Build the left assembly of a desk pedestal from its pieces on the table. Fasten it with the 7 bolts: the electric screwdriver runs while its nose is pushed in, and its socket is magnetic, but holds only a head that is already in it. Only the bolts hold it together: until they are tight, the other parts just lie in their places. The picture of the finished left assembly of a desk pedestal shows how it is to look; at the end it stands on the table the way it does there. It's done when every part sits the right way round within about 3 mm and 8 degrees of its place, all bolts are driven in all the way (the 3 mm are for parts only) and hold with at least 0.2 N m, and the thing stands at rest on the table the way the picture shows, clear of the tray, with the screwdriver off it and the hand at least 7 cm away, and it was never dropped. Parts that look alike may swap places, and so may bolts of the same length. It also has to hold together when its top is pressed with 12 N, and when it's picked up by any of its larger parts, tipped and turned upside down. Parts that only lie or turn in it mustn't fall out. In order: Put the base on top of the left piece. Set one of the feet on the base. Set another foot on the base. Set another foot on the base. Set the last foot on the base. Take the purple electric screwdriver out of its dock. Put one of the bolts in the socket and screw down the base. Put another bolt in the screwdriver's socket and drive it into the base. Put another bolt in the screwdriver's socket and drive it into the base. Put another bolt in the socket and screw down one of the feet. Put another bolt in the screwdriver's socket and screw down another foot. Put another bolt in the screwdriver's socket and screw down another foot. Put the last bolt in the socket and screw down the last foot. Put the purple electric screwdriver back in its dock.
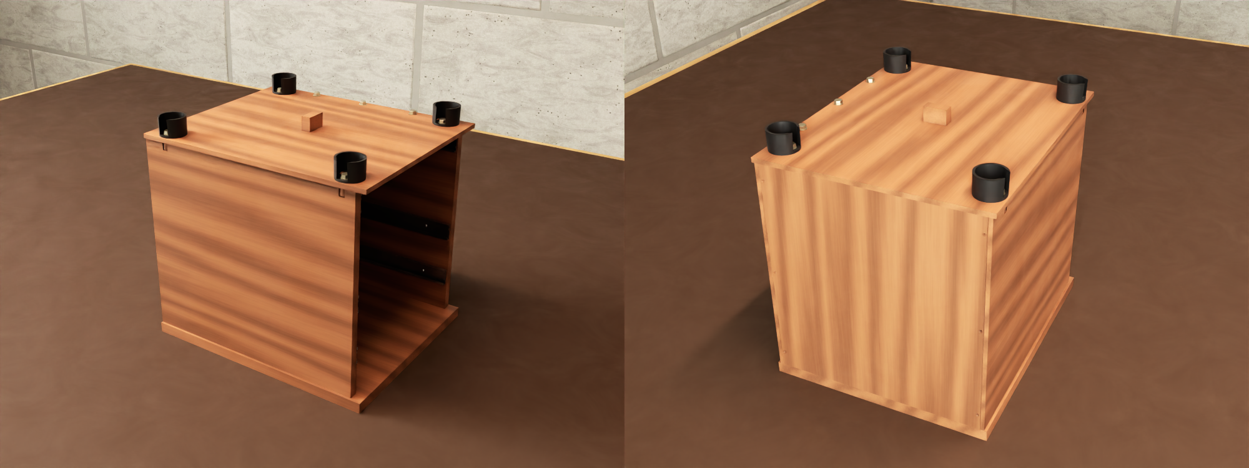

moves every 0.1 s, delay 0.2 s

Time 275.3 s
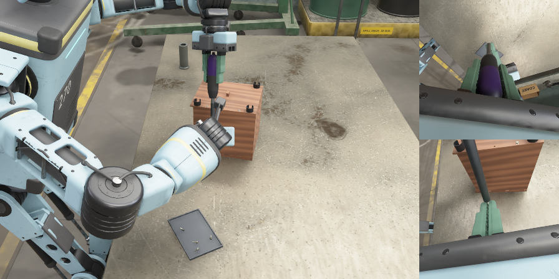C537 R502673484501560580600500499001e458629377 L503638497499594466584482449030e472606584

hold
Le502525493
hold
hold
hold
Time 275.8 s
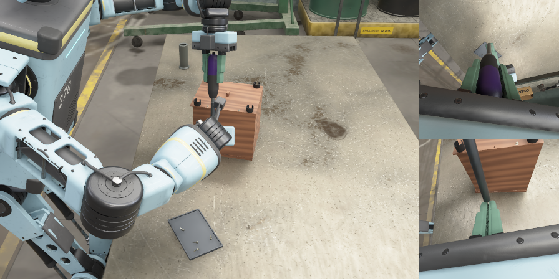C537 R502673484501559580600500499001e458629377 L503637497499594467586484452030e472610582

L499500500500500500500
hold
hold
hold
hold
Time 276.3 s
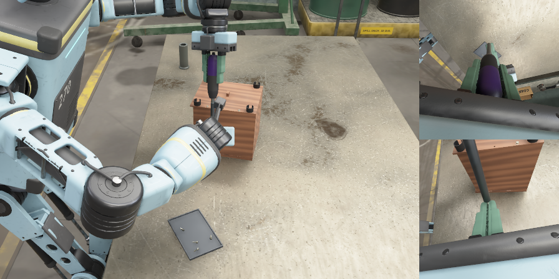C537 R502673484501559580600500499001e458629377 L503638498499594466586484452030e472612582

hold
hold
hold
hold
hold
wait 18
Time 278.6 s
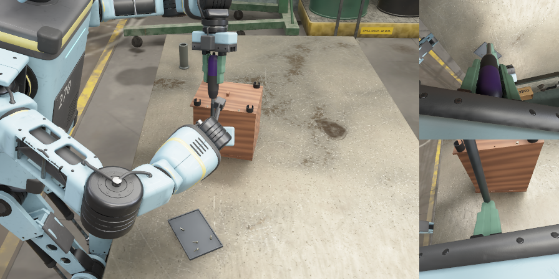C537 R502673484501559580600500498000e458629377 L503638498499594467586484452030e473612582

hold
hold
hold
hold
hold
hold
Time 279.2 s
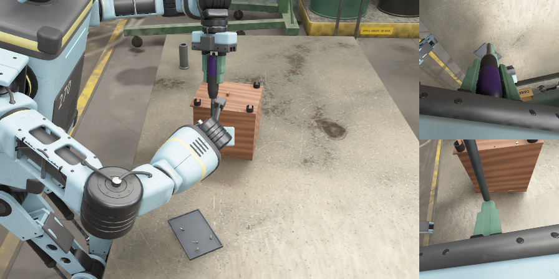C537 R502673484501559580600500499000e458629377 L503638498499595468586484452030e473612581

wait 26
R500501501500500500514
R500501501500500500513
hold
hold
R499502498 L500497501
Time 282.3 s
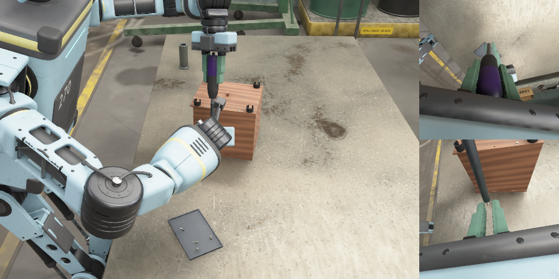C537 R502673484501559581600500499013e458629377 L503638497499594467586484452030e473612581

R499507493 L500492502
R498513485499502502500 L502486509502500500500
R496520475496505507500 L506482520507499500500
R493522471492509513500 L511482531513499499500
R493519473488514518500 L514486540517499499500e498473503
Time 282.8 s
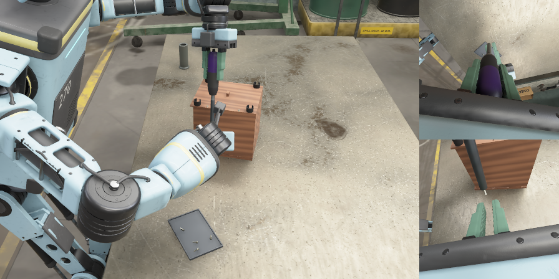C537 R501676481501560580600501497013e456630375 L503635499499595468586485451030e472610582

R494516476486518521503 L515494541517498499500e495469506
R494515477485520521500 L513505535515498499500e495473506
R494515476485521520500 L508512524512499500500
R493516474485522519496 L503513510
R494514472485522517495 L501508501
